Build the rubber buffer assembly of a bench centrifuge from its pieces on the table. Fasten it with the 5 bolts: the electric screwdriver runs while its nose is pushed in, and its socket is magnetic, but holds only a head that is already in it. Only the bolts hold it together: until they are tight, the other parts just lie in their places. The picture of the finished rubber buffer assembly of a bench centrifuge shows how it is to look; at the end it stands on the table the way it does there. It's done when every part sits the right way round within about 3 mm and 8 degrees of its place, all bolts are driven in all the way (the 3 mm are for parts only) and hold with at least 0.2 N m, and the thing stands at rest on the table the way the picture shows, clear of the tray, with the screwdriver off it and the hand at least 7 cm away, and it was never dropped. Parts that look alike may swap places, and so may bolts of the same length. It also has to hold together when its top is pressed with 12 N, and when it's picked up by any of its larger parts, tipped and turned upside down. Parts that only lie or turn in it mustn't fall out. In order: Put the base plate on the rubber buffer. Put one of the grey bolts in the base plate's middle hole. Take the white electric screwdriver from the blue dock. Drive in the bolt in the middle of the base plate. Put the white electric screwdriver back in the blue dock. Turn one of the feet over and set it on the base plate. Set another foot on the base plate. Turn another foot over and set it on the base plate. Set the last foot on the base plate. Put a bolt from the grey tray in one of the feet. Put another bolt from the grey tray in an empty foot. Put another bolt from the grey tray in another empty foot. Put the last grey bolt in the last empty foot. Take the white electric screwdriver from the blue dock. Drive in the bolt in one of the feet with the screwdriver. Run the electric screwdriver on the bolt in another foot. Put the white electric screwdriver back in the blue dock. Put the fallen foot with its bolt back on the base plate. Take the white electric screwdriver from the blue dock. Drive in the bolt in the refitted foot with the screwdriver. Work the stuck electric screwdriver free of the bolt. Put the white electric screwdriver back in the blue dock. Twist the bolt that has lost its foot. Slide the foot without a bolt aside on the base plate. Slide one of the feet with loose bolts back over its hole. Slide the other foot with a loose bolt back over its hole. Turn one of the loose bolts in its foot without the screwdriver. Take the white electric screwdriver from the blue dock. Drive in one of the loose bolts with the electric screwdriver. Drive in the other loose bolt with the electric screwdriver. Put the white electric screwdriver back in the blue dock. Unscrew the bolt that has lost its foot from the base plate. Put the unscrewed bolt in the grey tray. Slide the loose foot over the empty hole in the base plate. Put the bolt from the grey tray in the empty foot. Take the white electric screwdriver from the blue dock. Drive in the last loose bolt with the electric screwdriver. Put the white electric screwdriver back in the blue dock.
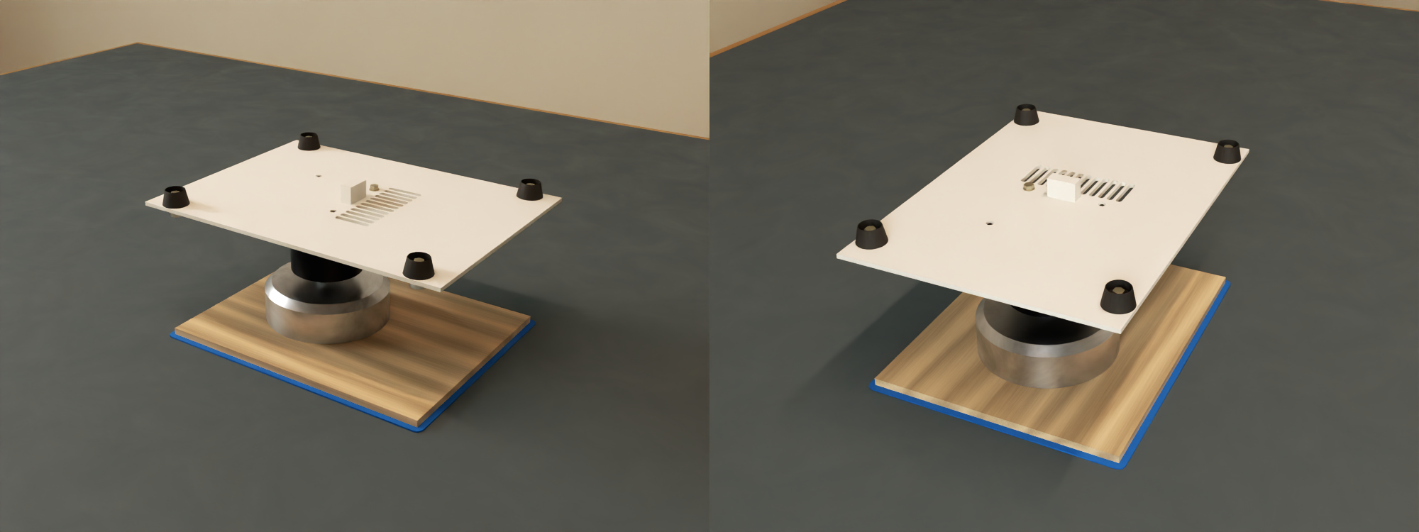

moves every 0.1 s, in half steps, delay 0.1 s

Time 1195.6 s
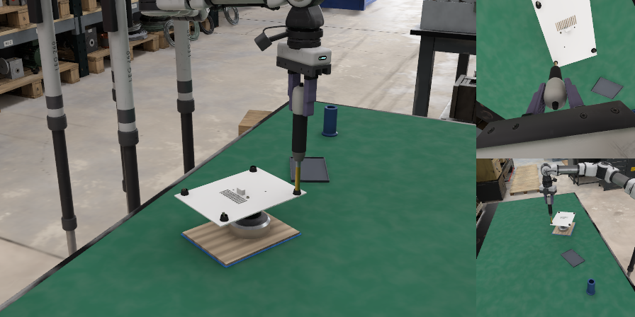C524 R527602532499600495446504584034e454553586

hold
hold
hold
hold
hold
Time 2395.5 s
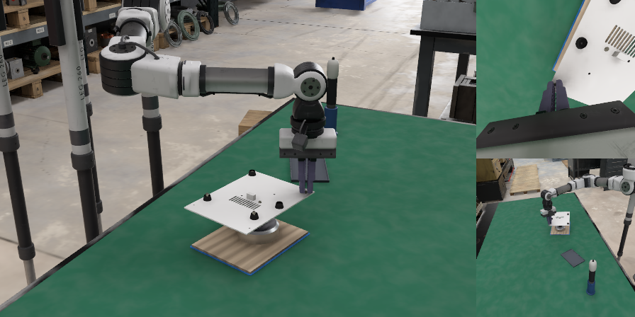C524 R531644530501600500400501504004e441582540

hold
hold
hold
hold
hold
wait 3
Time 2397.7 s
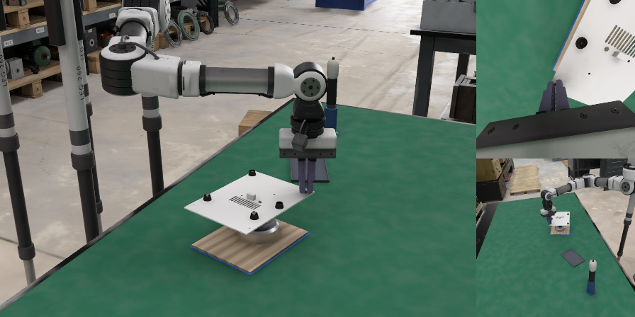C524 R531644530502600500400502504004e441582540

hold
hold
hold
hold
hold
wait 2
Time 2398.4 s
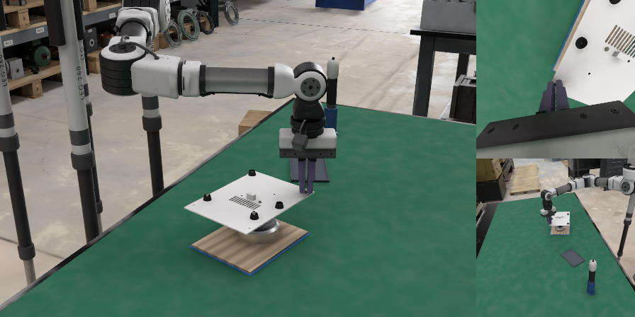C524 R531644530501600500400501504004e441582540

hold
hold
R500500500498500499515
R500500500498500499510
hold
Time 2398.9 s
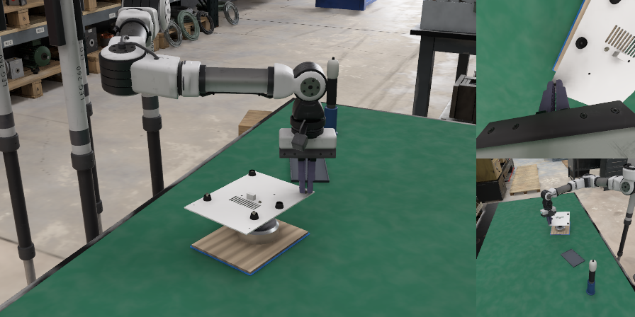C524 R531644530502600500400502504004e440582540

R500500500499500502500
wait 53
R500500500500500500486
hold
hold
hold
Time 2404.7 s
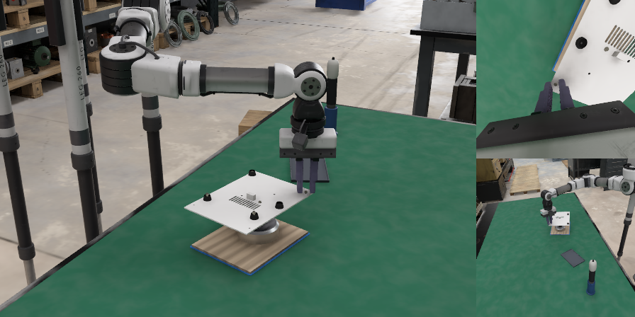C524 R531644530501600500400501504014e441581540

hold
hold
hold
hold
hold
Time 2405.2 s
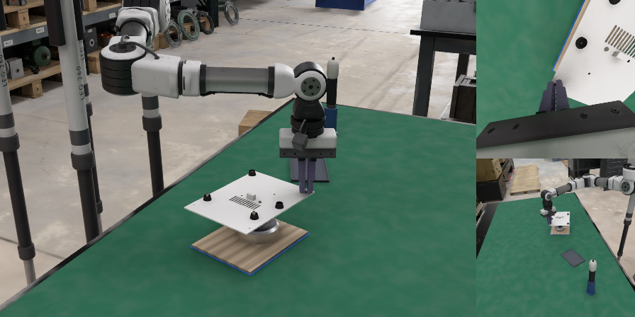C524 R531644530501600500400501504004e441581540

hold
hold
hold
hold
hold
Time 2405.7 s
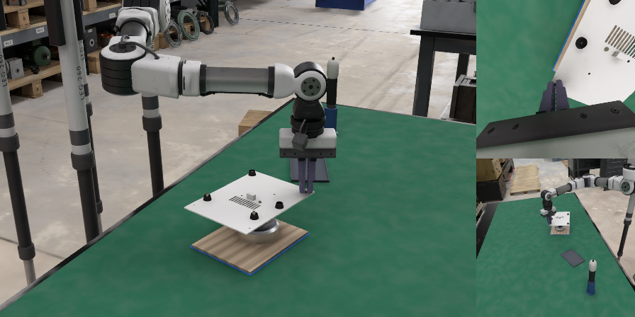C524 R531644530501600500400501504004e441581540

hold
R503500500500492500500
R503500500500484500500
R500500500500480500500
R500500500500482500500e497506500
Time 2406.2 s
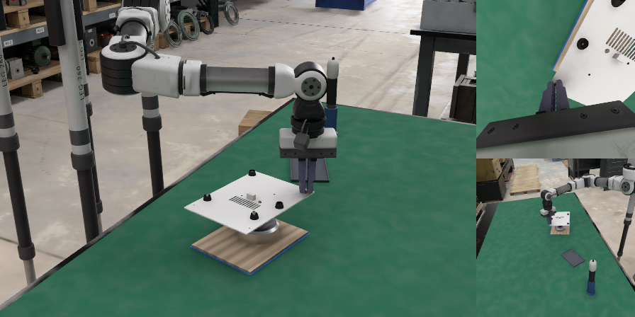C524 R531644530501600500400501497004e441581540

R500500500500488500500
hold
hold
hold
hold
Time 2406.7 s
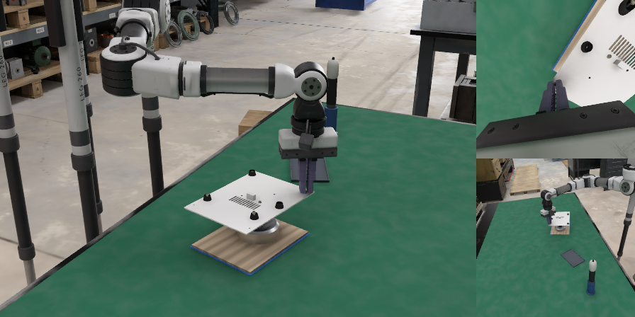C524 R531644530501600500400501491004e441582540

hold
R500500500500498500500
hold
hold
hold
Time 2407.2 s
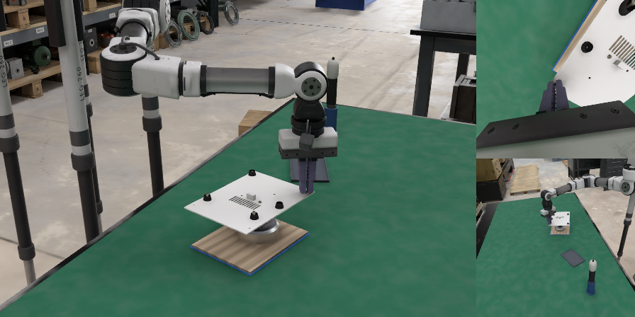C524 R531644530501600500401501490004e441582540

R500500500500498500500
hold
hold
hold
R500502500500498500500
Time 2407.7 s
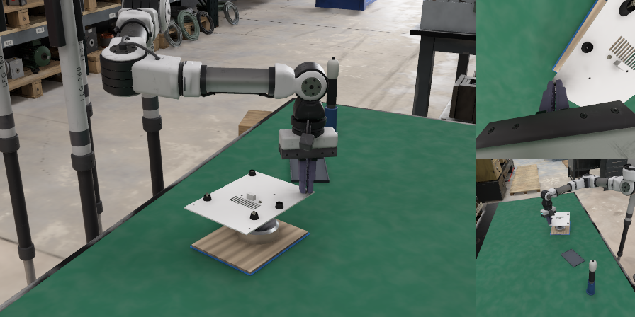C524 R531644530501600500401501489004e441582540

hold
R498500499
R498500499500498500500
hold
R498500499500498500500
